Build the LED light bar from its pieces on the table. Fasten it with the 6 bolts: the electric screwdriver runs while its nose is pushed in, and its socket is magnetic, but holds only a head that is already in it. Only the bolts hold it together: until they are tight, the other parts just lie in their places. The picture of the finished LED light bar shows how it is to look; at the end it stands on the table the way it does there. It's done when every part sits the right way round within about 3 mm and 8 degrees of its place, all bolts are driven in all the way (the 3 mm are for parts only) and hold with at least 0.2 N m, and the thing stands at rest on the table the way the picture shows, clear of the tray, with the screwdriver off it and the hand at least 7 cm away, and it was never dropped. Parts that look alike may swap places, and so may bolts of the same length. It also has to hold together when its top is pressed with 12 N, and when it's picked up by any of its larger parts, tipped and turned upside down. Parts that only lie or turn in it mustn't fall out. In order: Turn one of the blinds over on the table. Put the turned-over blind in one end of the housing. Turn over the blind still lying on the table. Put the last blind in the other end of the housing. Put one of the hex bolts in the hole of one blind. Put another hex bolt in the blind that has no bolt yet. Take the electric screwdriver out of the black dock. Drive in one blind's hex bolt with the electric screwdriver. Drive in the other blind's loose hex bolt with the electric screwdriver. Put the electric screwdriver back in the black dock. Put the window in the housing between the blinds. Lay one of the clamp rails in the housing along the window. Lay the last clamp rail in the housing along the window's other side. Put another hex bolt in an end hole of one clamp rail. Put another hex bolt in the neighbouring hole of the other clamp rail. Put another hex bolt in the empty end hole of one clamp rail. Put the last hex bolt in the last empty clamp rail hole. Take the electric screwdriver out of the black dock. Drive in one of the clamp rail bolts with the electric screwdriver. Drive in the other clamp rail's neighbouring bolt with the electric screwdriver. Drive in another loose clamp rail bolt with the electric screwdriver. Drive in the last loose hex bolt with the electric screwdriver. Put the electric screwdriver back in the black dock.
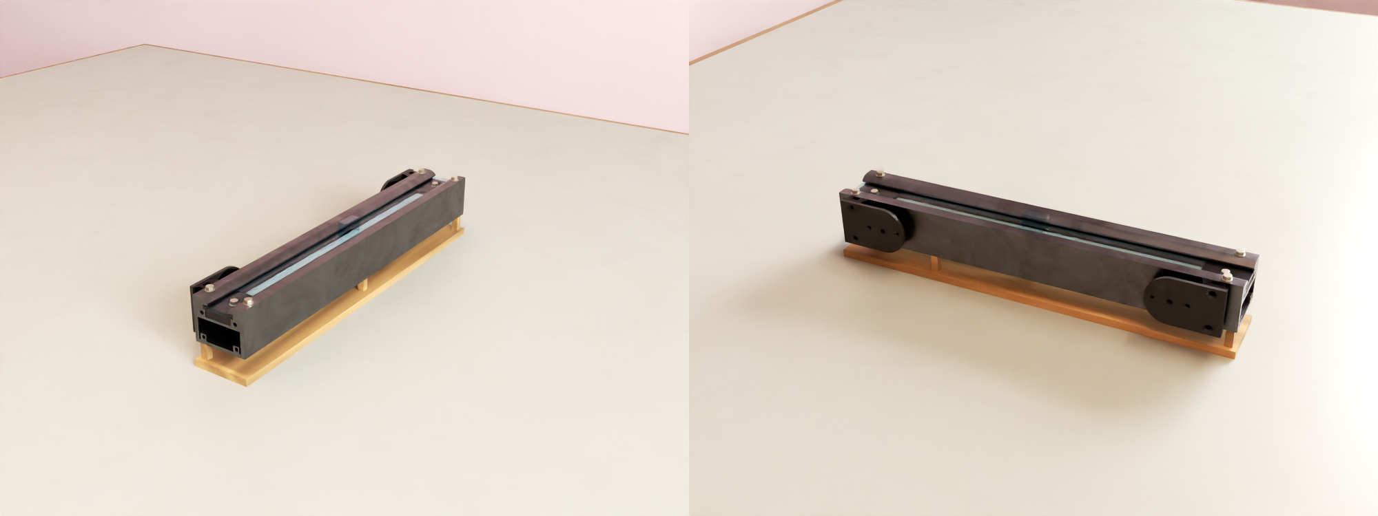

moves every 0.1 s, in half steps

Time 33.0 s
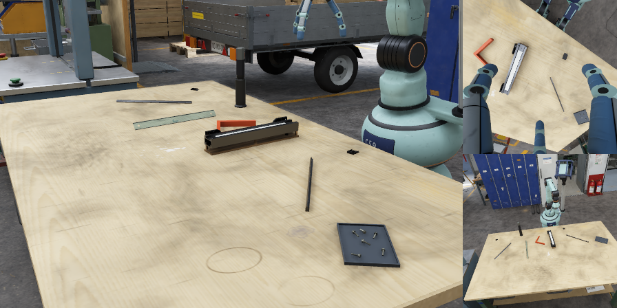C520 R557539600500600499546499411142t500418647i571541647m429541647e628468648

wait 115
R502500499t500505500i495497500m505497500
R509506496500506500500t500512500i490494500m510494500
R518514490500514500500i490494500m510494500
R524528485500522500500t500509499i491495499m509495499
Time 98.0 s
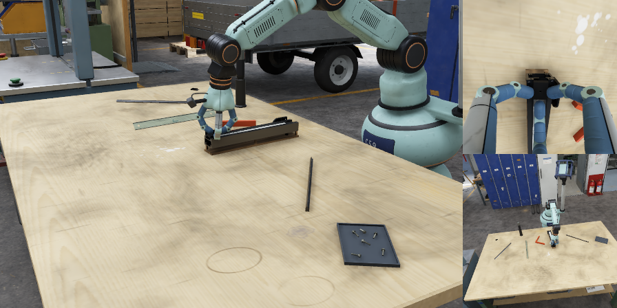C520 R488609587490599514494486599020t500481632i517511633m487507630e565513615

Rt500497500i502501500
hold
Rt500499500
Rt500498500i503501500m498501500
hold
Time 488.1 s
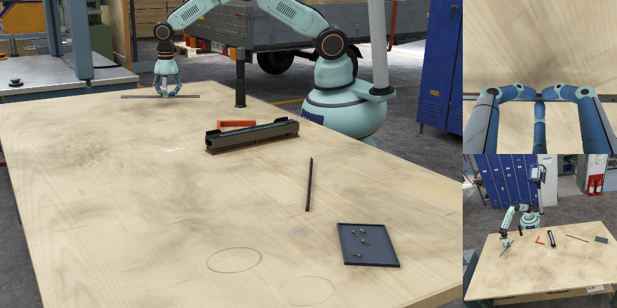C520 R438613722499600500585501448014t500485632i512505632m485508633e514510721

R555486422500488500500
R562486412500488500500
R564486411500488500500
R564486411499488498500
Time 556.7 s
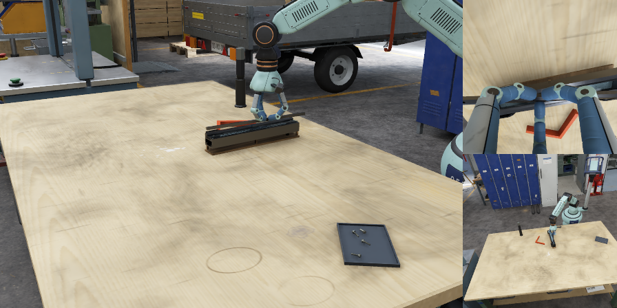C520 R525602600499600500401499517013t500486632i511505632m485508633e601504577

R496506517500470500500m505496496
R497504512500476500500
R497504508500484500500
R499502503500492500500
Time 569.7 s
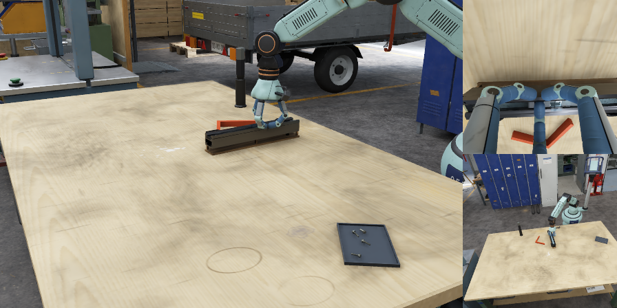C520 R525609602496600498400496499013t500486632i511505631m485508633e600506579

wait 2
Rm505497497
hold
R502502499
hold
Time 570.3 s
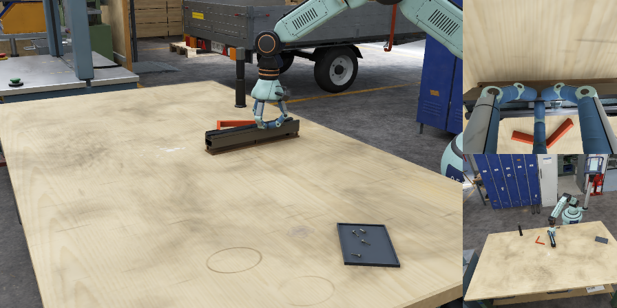C520 R525609602496600498400495499013t500486632i511505631m485508633e600506579

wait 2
R501502502
R502502504m505496497
hold
R499502503
R497502503
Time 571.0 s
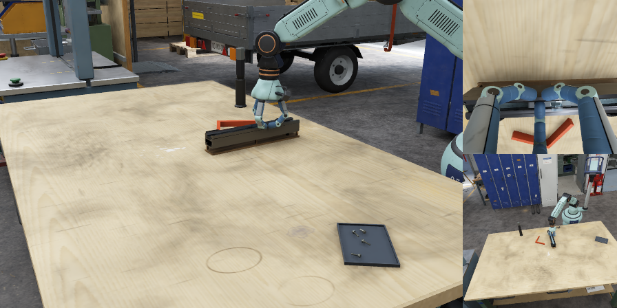C520 R525609602496600498400496499013t500486632i511505631m485508633e600506579

hold
R498500501
R499500498
R499502498
R501502497
hold
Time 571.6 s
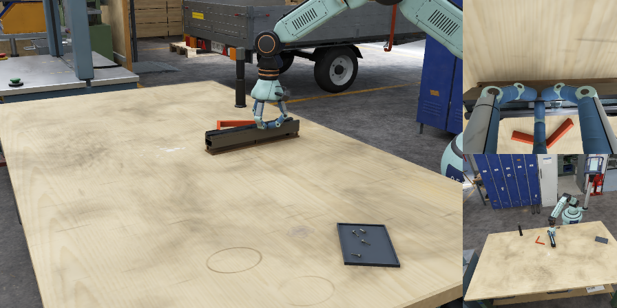C520 R525609602496600498400496499013t500486632i511505631m485508633e600506579

R503502497
hold
R504502498i498500499m506497497
R504502500
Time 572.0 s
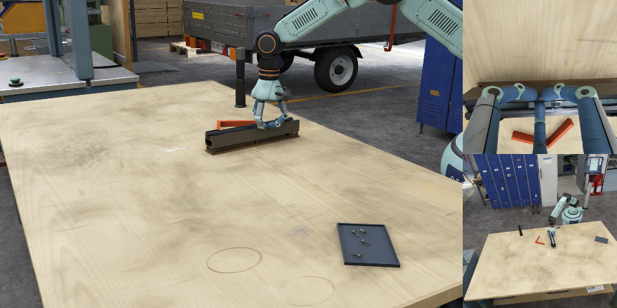C520 R525609602495600498400495499012t500487631i511506631m486509633e600506579

R503502501
R501502502t500501500
R499502503
R497502503i497500499m505496497
hold
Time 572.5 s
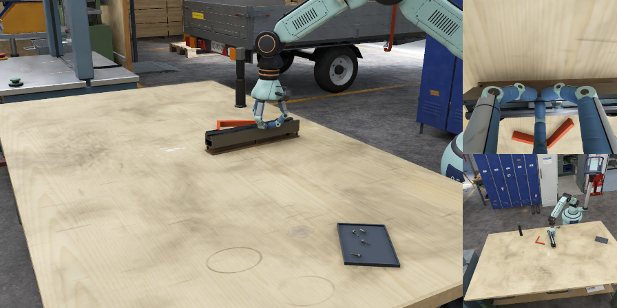C520 R525609603496600498400496499012t500487632i511505631m486509633e600506579

R496502502
hold
R497502499
Rt500502499
R498500496
R500502496
R501502497
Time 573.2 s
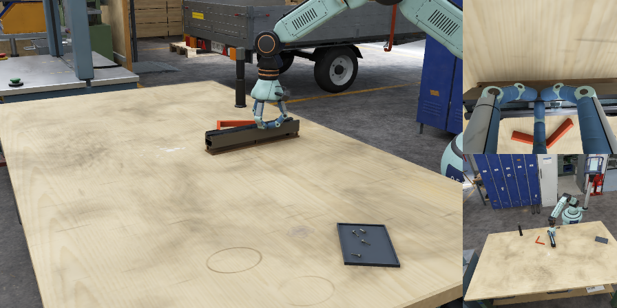C520 R525609602496600498400496499012t500487632i510504631m485508633e600506579

R501502502
Ri498501500
hold
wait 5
Ri498502499
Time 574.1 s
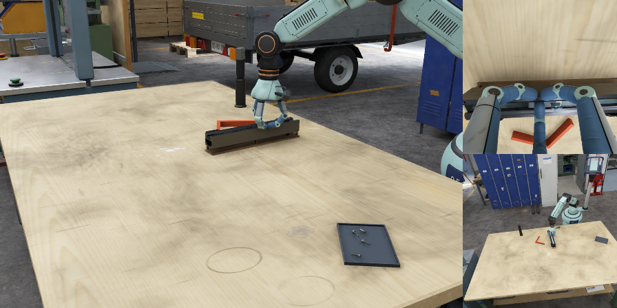C520 R525609602496600498400496499011t500487632i510504631m485508633e600506579

hold
hold
hold
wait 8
Rt500501499
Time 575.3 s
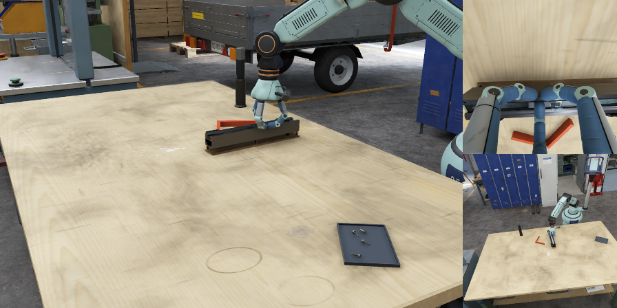C520 R525609602496600498400496499011t500487632i510505631m485508633e600506579

hold
hold
hold
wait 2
R500500500t500502498i497502499m506497497
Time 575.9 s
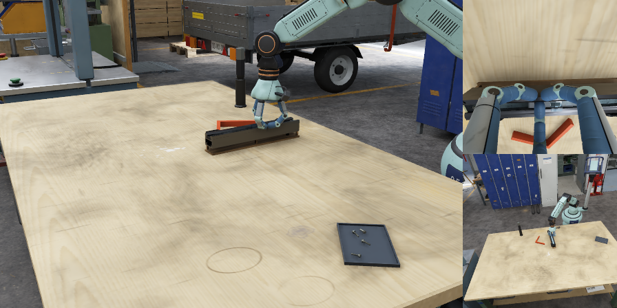C520 R525609602496600498400496499011t500487631i510505631m485508633e600506579

R501500502
Rt500501500i499501500m503498499
Rt500499500i501500500m500499500
Rt500497500i502501500m498501500
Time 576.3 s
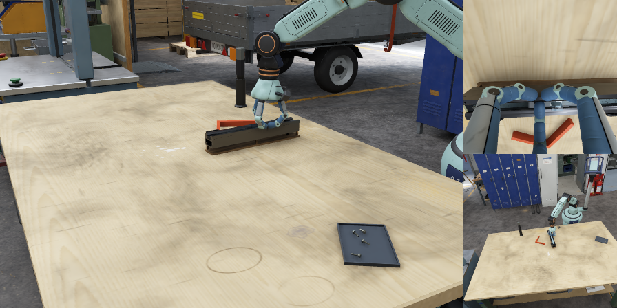C520 R525609602496600498400496499012t500487631i511505631m485508633e600506579

Rt500495500i504502500m496502500
Rt500491501i508505501m492504500
Rt500493501i507505501m492504499
Rm493504500
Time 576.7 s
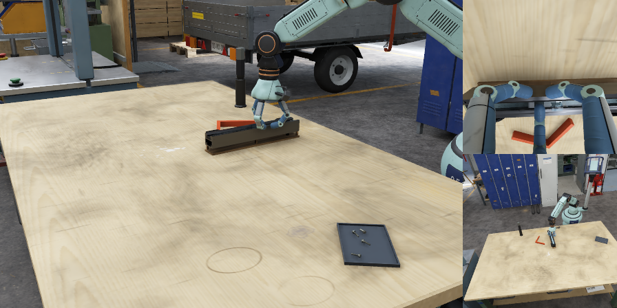C520 R525609603496600498400496499028t500478632i518509632m479511632e600506579

Ri503503501m495503500
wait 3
Rm499501501
Rm499501502
Rm500501502
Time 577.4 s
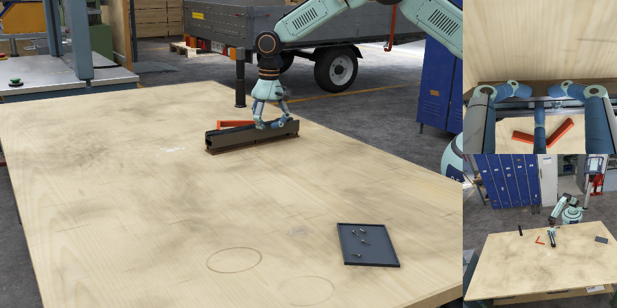C520 R525609603495600498400495499032t500477632i520511632m477513632e600506579

hold
R500502500500500500500m500501502
R500498500
R498494501m500501501
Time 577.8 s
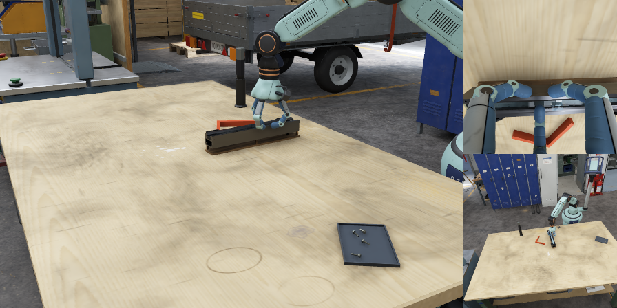C520 R525608603495600498400495499032t500477632i520511632m478513633e601505579

R498488501m501500501
R500482500m502498499
R499478498m502498499
R499480498
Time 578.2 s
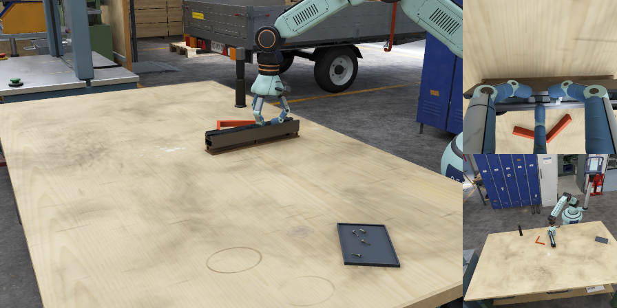C520 R525605603495600498400495499031t500477632i520511632m479512633e601504579

R500486500
R500490500
hold
hold
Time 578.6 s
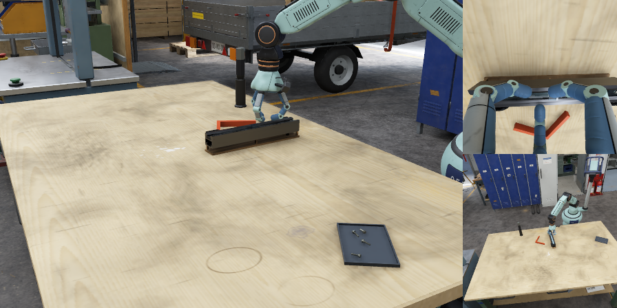C520 R525602602495600498400495499030t500477632i520511632m479512633e602503579

hold
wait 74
Rt500504500i496498500m504497500
R503500488m505497500
R507498475500498500500i496497500
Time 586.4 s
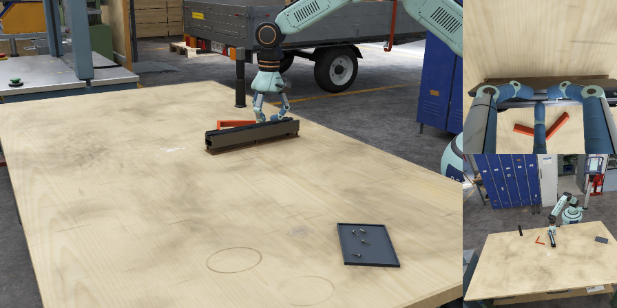C520 R525602601495600498400495499023t500481632i517510633m483510633e602503578

R511498460t500503501i496497500m505498500
R513500449500496500500t500503501
R514500437502496499500t500503500
R518500425502496499500t500502498i496498497m504497497
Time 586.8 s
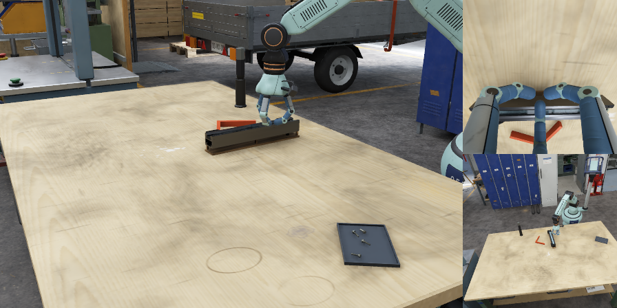C520 R528602589496600499400496496015t500484633i514508633m487508633e605499573

R519500413500496500500t500505497i492496495m508495495
R525500406499494498500t500501500i500500501m499500500
R526502404m497501502
R526504404499496498500i504502503
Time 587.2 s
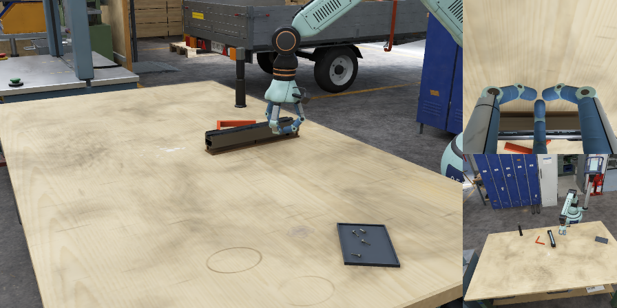C520 R534603568496600499400496493012t500486632i512507632m488507632e609495564

R524506398500496500500t500499501m498501501
R521506393500496500500
R521506397499496498500
R523504401499494498500
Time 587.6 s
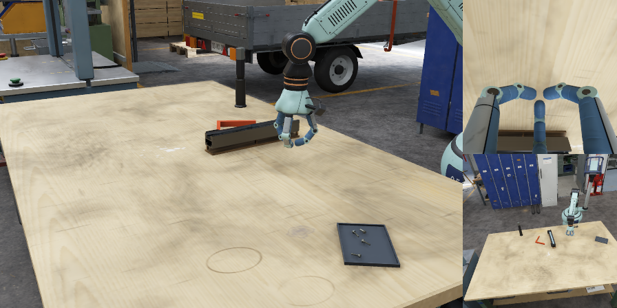C520 R538604548497600499401496490014t500485633i513507633m487507632e612493554

R523504401
R522504399499496498500
R523506396499494498500
R522508395
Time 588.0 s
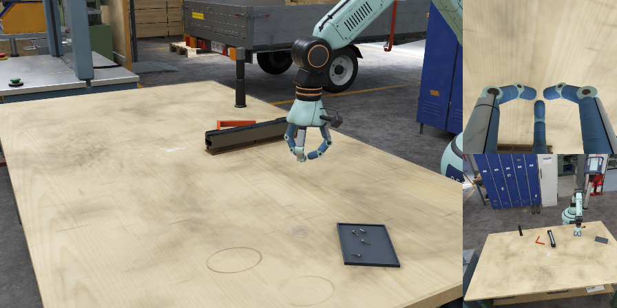C520 R544605523497600499401497486014t500485633i513507633m487507632e614493546

R523512396500496500500
R522516399500494500500
R524514398
R527512397497496499500
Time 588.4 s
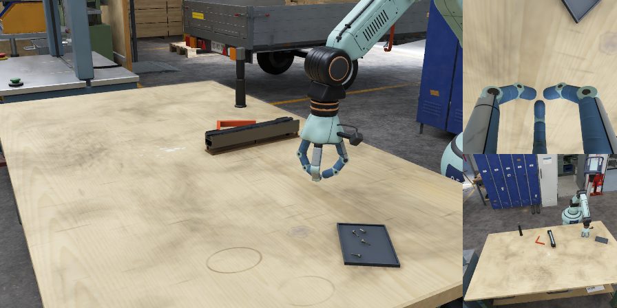C520 R549608501498600499401498483014t500485633i513507633m487507632e614497536

R527510397497496499500
R523508396500496500500
R522508399500496500500
R521510402499494498500
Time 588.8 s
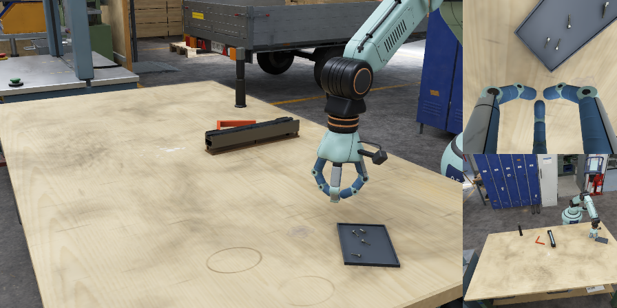C520 R555610478498600500402498480014t500485633i513507633m487507632e615503526

R519510409
R517512419500496500500
R515512433498496501500
R513512449497496499500
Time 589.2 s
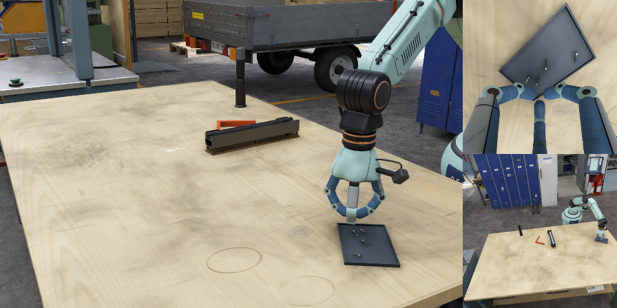C520 R558612461499600499403499477014t500485633i513507633m487507632e615510516

R508508464499496498500
R506506473500496500500
hold
R501500497
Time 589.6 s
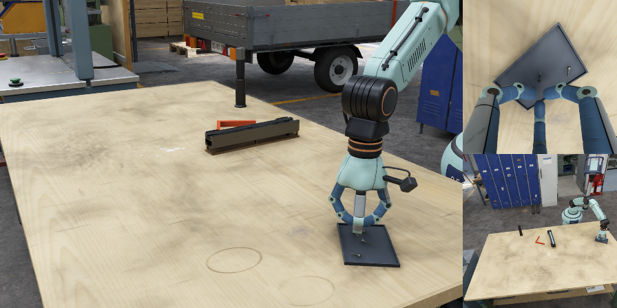C520 R559614457499600500403499475014t500485633i513507633m487507632e615514513

hold
hold
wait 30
R500502500
R503504497
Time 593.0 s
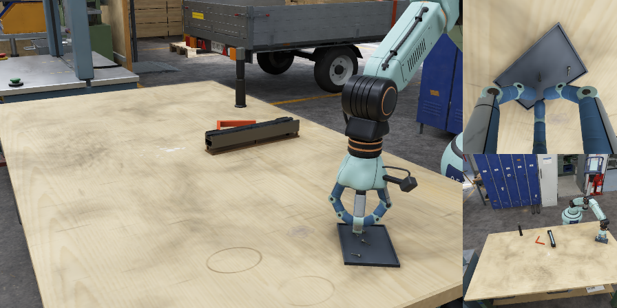C520 R559614457499600499403499475014t500485633i513507633m487507632e615514513

R506510493
R510514489
R512516488
R511520491
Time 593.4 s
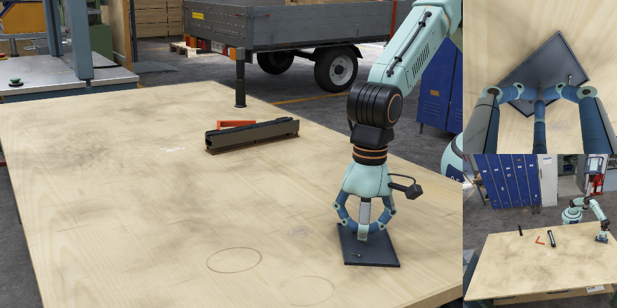C520 R562617455499600499403499475014t500485633i513507633m487507632e615515511

R507518497
hold
hold
hold
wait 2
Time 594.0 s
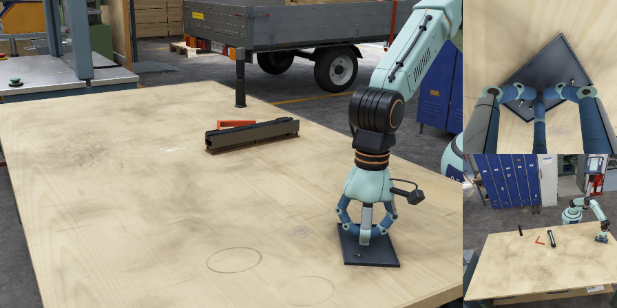C520 R562618454499600499403499475014t500485633i513507633m487507632e615516511

R500504500
R500510500
R498512501
R498508501
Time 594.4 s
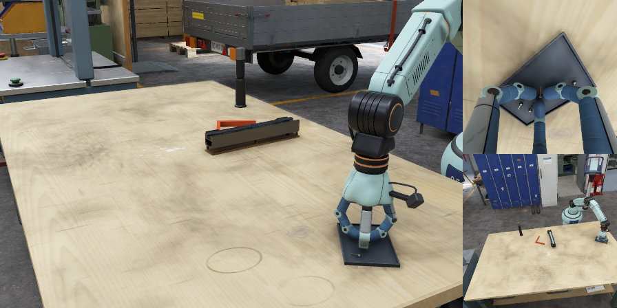C520 R562620454499600499403499475014t500485633i513507633m487507632e615517511

R500504500
R502504499
R502504499
R500504500
R500506500
R500500500
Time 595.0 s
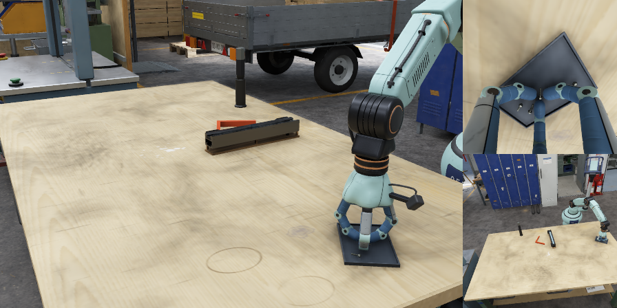C520 R562621454499600499403499475014t500485632i513507632m487507632e615517510

hold
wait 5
Rt500505500i496498500m504498500
hold
Rt500505500i496498500m504498500
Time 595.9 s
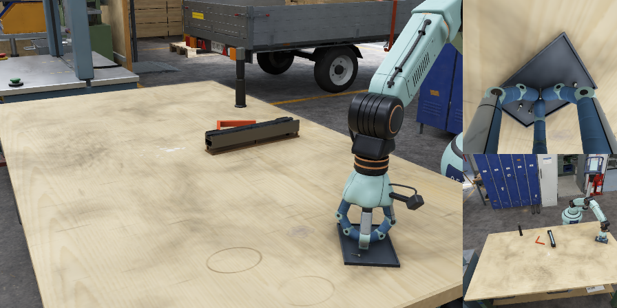C520 R562621454499600499403499475008t500489632i510506633m489506632e615517510

R498502501t500505500i496498500m504498500
Rt500504500i496498500m504498500
R500502500t500500501i498499500m502499500
Rt500501499i498499498m502499498
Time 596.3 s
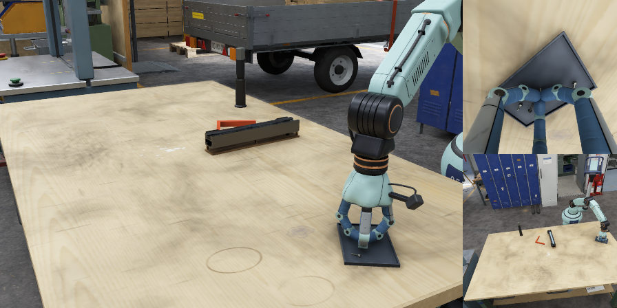C520 R562621454499600499403499475002t500492633i508505633m492505633e615517510

Rt500501498
hold
hold
R500500500
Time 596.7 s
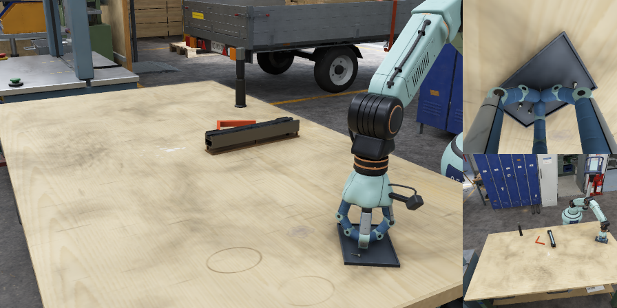C520 R562621454499600499403499475001t500492632i508505632m492505632e615517510

hold
hold
R500502500
hold
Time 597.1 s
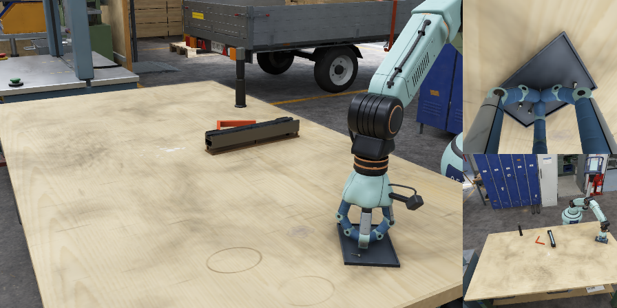C520 R562621454499600499403499475001t500492632i508504632m492505632e615517510

hold
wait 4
R500500500
R502498499
R502494499
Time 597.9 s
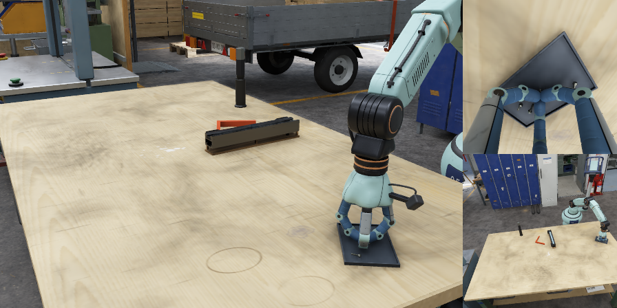C520 R562621454499600499403499475001t500492632i508504632m492505632e615517510

R500490500
R500488500
R500486500
R507488506500490500500
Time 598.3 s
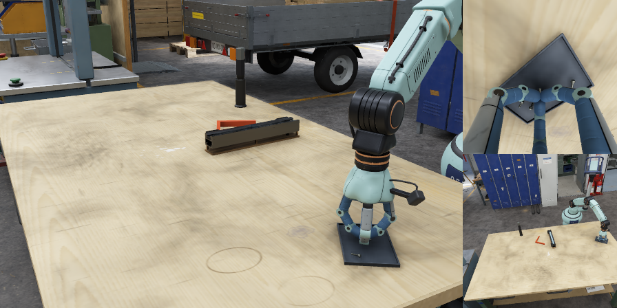C520 R562618454499600499403499475001t500492632i507504632m492505632e615516511

R514492513500476500500
R522490525500462500500
R528484536500448500500
R533488540499442498500
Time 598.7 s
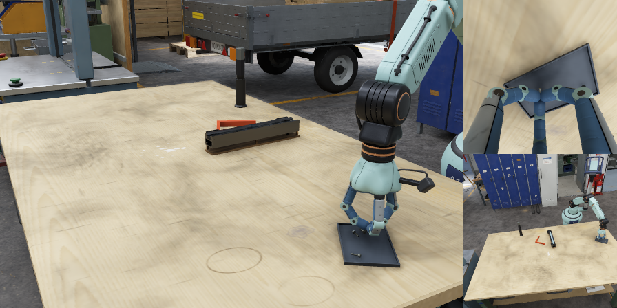C520 R567616460499600499414499449001t500492632i507504632m492505632e618508514

R533494540499442498500m502498498
R523502529502450499500
R513508516502462499500
R508508508502478499500t500501500m502499499
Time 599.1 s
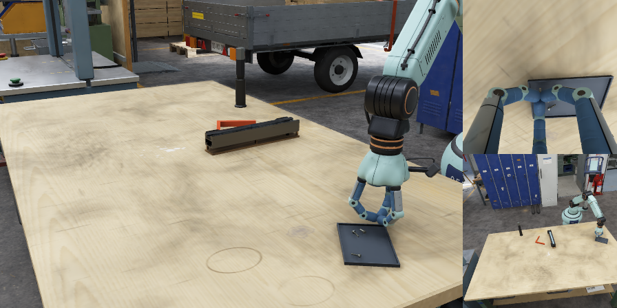C520 R572616466500600499439499421001t500492632i508504632m492504631e620503518

hold
R500500500
Ri499498499
Rt500501499
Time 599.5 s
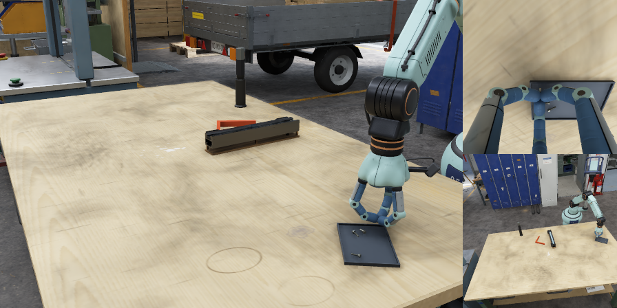C520 R573616467500600499441499419001t500492632i508504632m492504631e620503518

hold
Ri498499499m501500500
hold
hold
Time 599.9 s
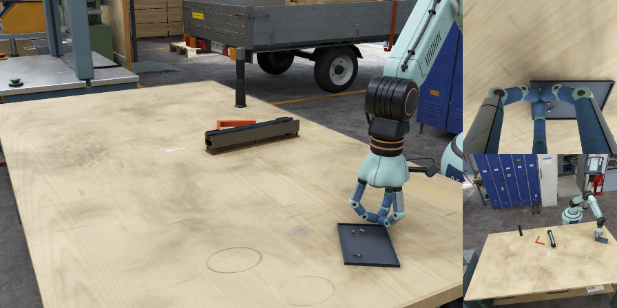C520 R573616467500600499441499419001t500492632i508504632m492504632e620503518

hold
hold
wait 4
R502500499
R504500498498500501500
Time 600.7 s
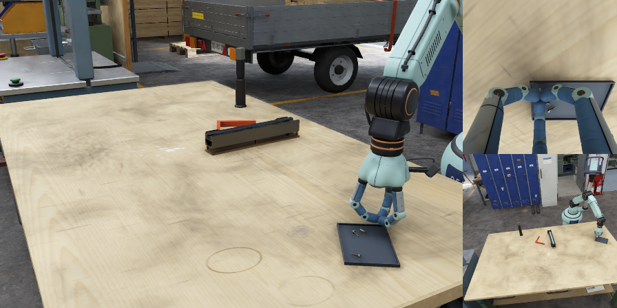C520 R573616466500600499441499419001t500492632i508504632m492504632e620503518

R507504497
R512506497
R511508500
R508508499
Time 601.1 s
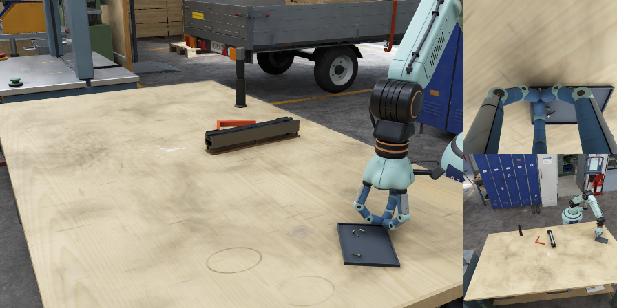C520 R575618466499600499441499419001t500492632i508504632m492504632e621502518

R506508498
R504506498
R503506501
R503506501
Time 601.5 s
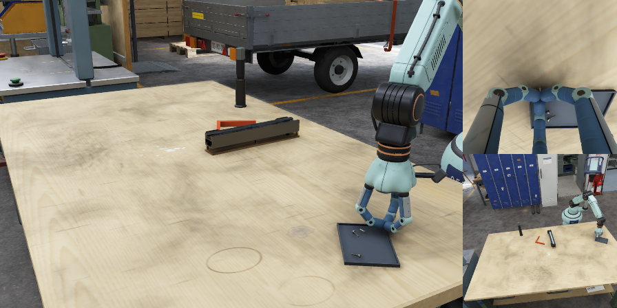C520 R576619466499600499441499419001t500492632i508504632m492504632e621503517

hold
R500504500
hold
hold
